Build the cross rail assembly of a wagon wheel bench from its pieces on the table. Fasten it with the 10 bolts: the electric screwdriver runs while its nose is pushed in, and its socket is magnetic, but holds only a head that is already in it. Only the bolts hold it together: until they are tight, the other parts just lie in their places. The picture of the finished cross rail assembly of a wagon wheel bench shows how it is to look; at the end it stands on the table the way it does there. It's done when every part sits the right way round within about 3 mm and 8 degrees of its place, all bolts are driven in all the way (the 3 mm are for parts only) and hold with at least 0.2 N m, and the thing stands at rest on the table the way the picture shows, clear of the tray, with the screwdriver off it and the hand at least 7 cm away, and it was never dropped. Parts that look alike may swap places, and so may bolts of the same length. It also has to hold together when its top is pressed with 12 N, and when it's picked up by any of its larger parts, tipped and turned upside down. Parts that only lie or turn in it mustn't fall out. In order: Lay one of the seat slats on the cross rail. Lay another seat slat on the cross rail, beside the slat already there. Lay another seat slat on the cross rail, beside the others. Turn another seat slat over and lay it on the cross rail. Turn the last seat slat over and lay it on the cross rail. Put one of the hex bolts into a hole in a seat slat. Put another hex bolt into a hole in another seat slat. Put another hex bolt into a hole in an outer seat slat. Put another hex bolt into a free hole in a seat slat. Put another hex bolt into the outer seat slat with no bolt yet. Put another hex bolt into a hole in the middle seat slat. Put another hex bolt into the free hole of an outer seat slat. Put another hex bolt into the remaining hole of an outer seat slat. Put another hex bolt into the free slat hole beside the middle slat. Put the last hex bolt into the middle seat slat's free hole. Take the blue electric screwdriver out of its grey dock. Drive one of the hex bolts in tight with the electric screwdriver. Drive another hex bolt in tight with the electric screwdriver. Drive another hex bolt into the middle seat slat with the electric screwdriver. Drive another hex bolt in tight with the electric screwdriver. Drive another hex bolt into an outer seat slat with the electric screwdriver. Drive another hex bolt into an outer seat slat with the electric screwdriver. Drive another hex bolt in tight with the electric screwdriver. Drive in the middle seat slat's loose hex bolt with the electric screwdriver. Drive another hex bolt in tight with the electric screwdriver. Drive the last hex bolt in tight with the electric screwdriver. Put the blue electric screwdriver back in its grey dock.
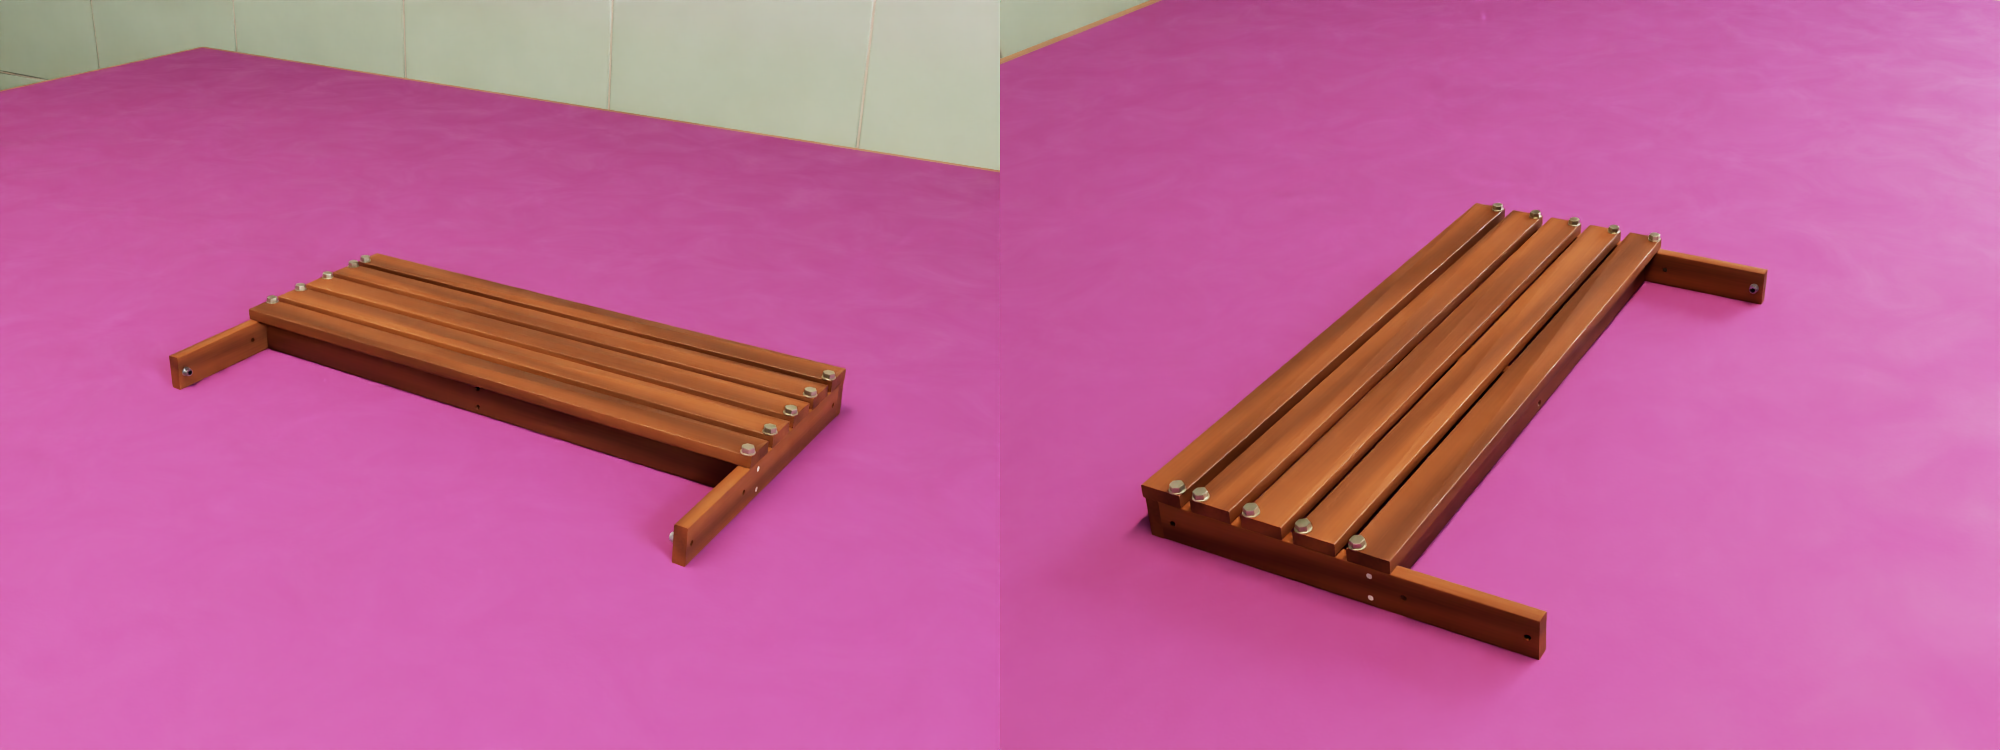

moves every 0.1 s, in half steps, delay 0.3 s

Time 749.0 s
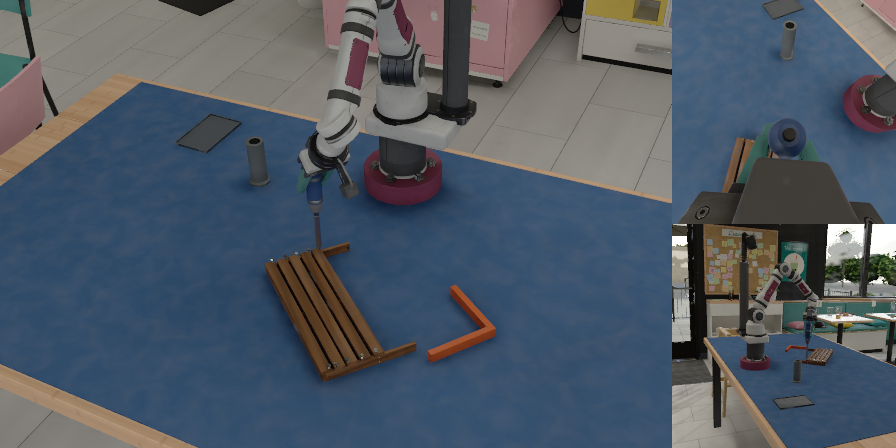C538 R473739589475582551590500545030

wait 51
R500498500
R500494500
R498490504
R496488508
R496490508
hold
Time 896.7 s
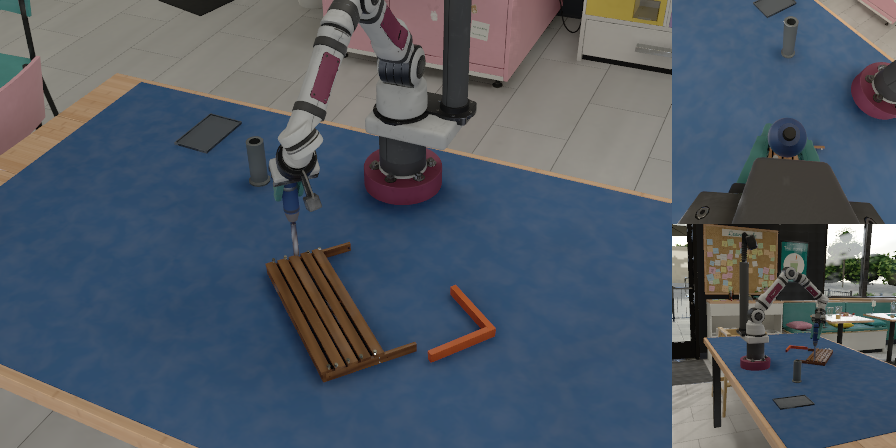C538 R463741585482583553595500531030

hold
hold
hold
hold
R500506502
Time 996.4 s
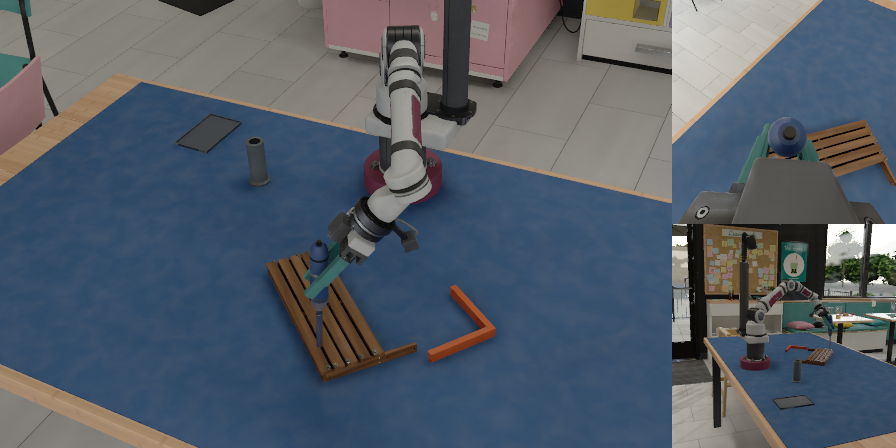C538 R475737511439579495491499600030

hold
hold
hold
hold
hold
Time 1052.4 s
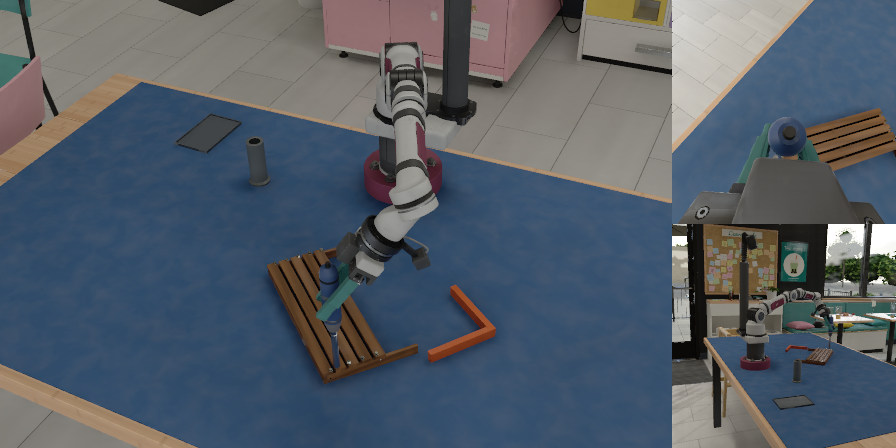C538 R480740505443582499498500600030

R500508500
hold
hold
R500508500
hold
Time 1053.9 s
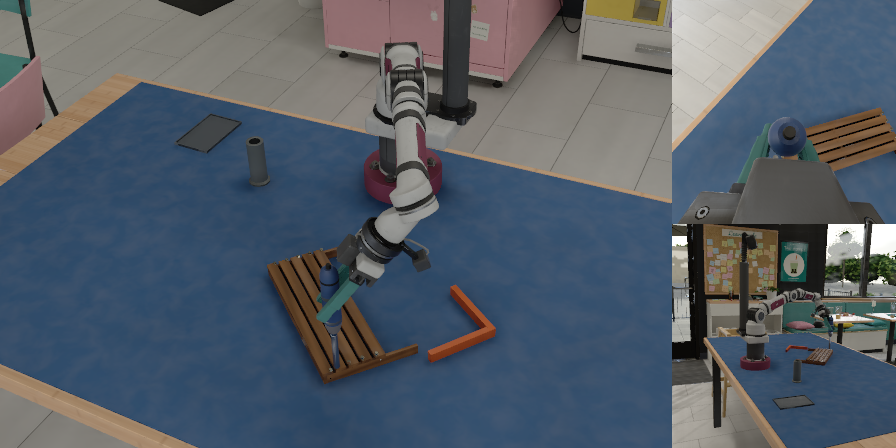C538 R480741505442582499498500600030

hold
hold
hold
hold
hold
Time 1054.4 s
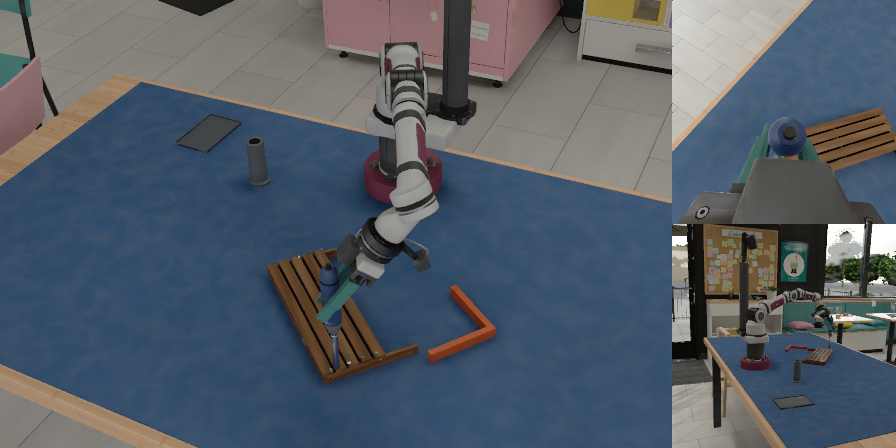C538 R480741505442582499498500600030

R500510500
R500514500
R500516500
R500518500
hold
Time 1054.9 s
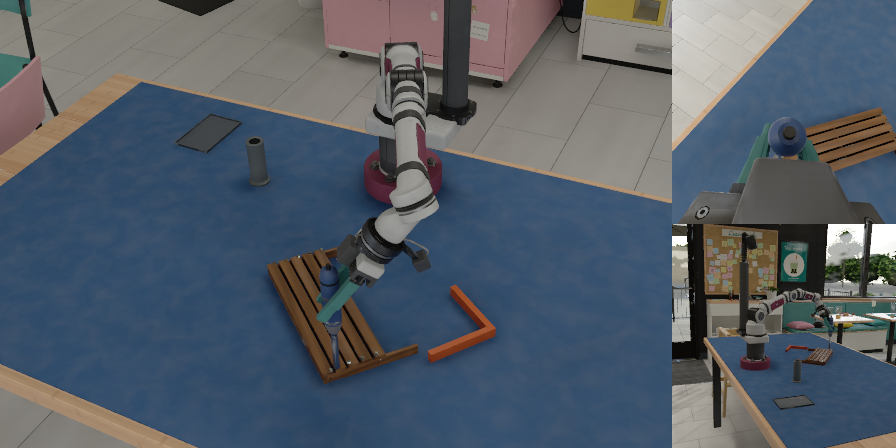C538 R480741505442582499498500600030

R500520500
hold
hold
hold
R498520500
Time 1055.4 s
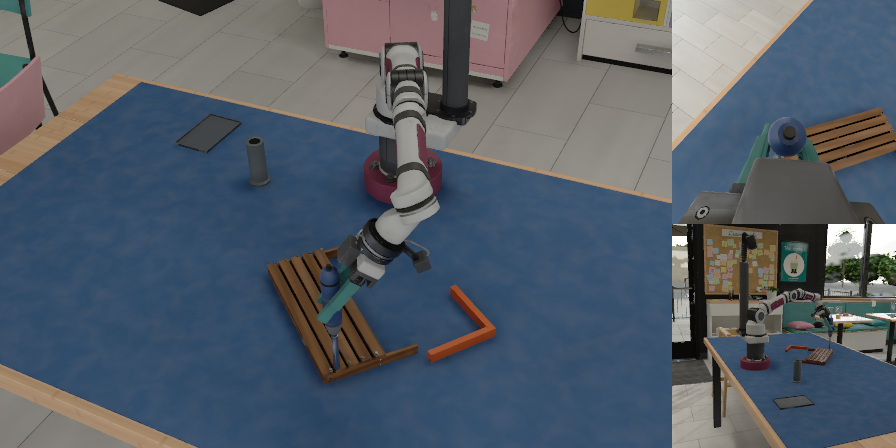C538 R480741505442582499497500600030

hold
hold
R500520500
hold
hold
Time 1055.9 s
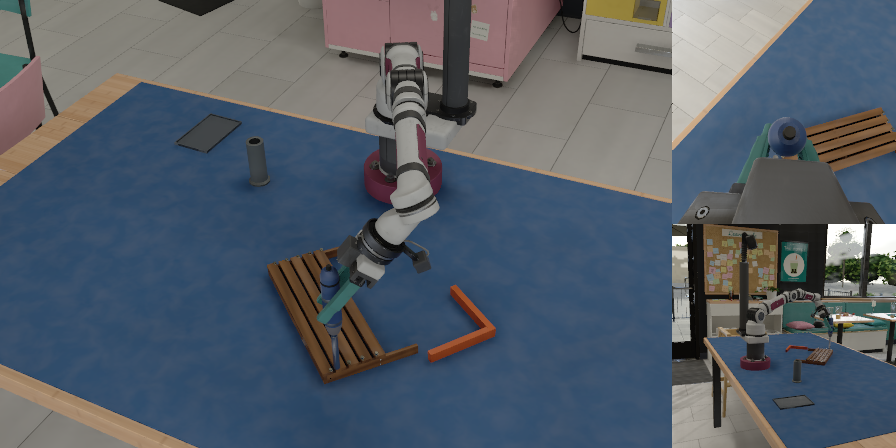C538 R480741505442582499497500600030

R498522500
hold
hold
R500520500
hold
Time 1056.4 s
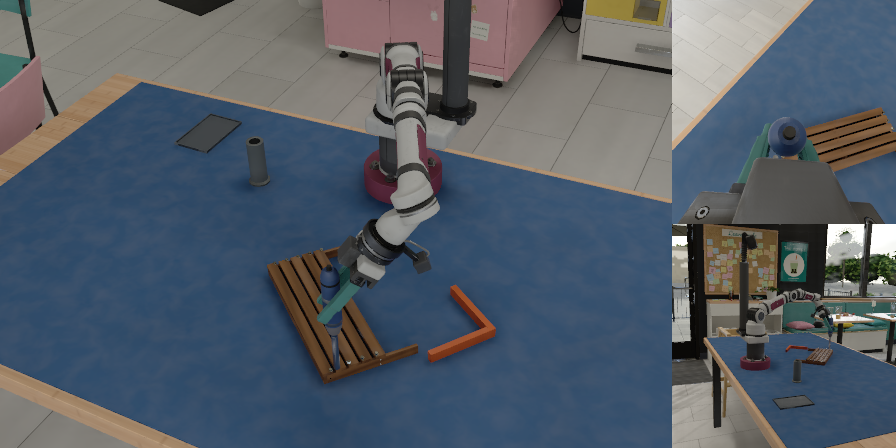C538 R480742505442582499497500600030

hold
hold
hold
R498520502
hold
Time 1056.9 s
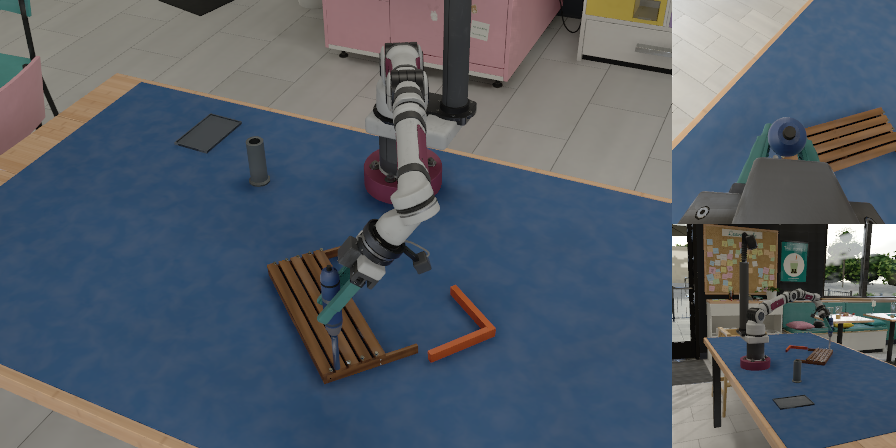C538 R480742505442582498496500600030

hold
hold
hold
hold
hold
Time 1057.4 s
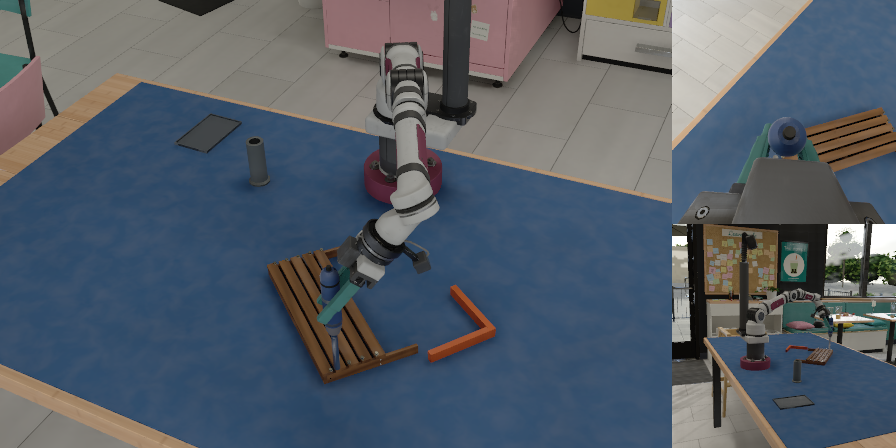C538 R480742505442582499497500600030

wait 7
R500518500
R500514500
R498512500
R498510500
hold
hold
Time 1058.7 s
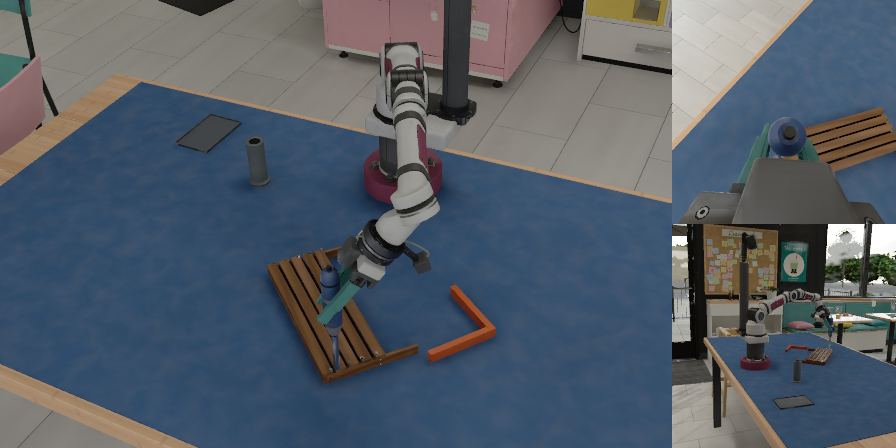C538 R480742505442582499497500600030

R500508500
hold
hold
hold
hold
hold
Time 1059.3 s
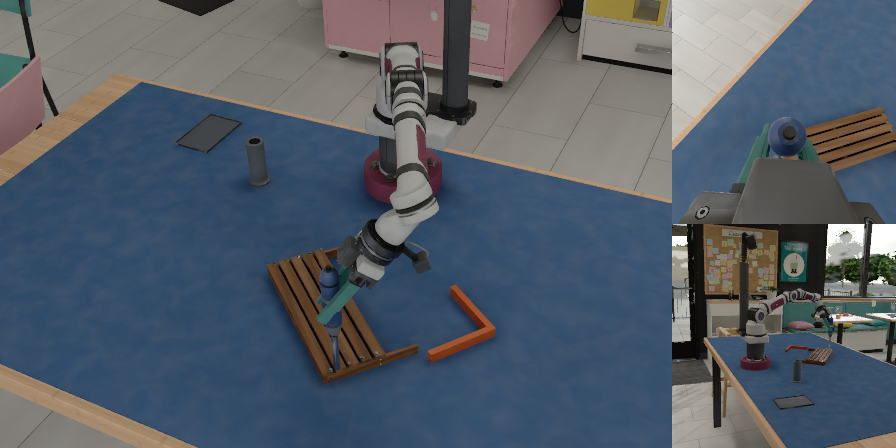C538 R480742505442582499498500600030

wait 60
R500500500
R502494500498500500500
R518494506496500514500
R536496510492500528500
R546498514490500534500
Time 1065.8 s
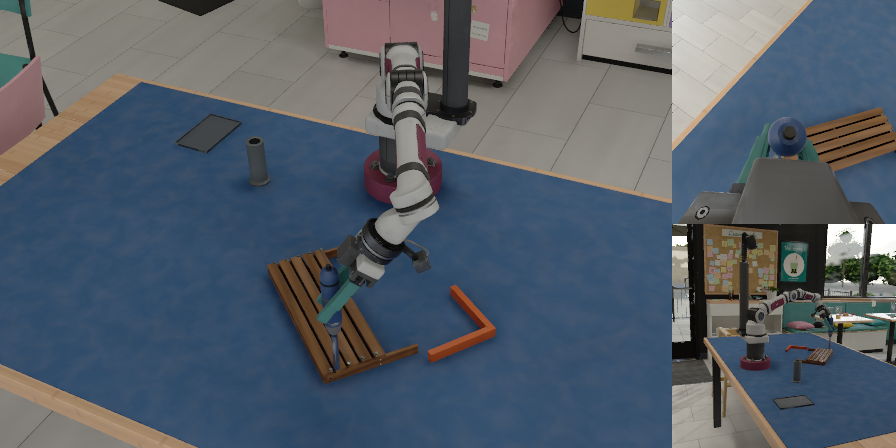C538 R480741506441581498498501600030

R548502514490500532500
R550506514490500532500
R548508514490500532500
R540506512492500526500
R528502508494502518500
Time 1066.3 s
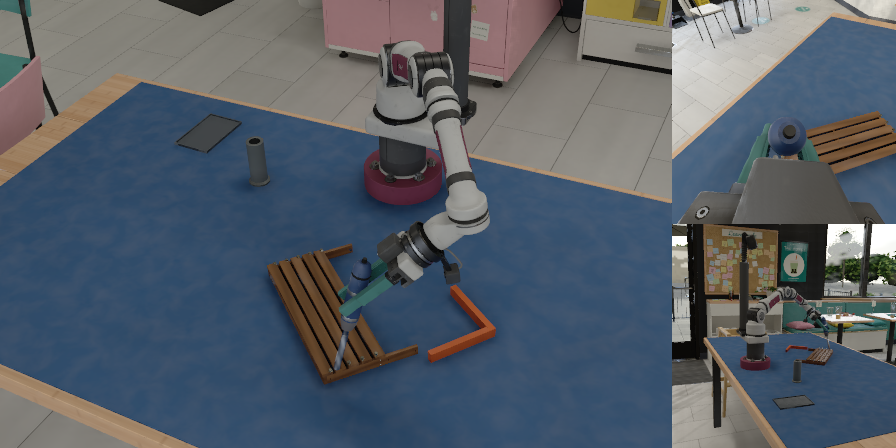C538 R491741509419558491495509599030

R514492504
R504486502
R498484500502498498500
R492486498504496494500
R486488498506496486500
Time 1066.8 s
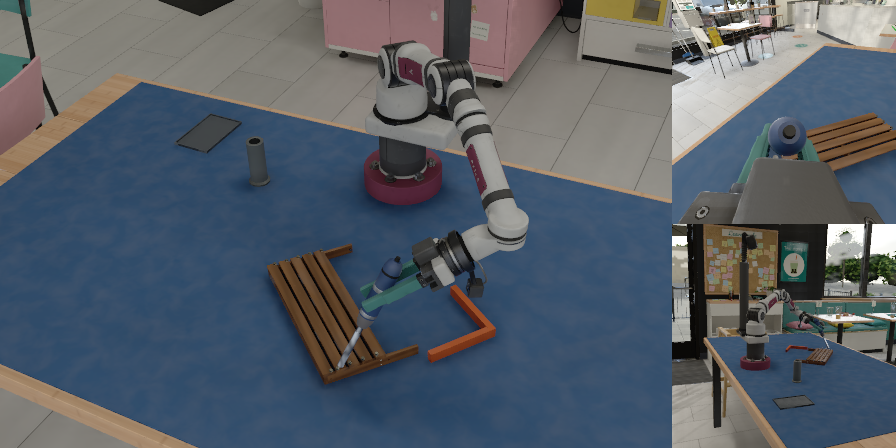C538 R497740511412546489494513599030

R482490496508494478500
R476490494510492474500
R472490492510490470500
R470492490512490470500
R472494490512490470500
